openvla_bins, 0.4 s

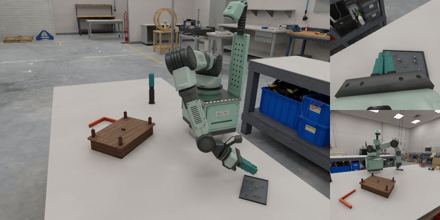R 348 236 1029, 86 51 7, -14 37 -92, 6. Camera 659, 1 -93 -37

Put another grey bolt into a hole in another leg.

70 92 140 135 152 169 0
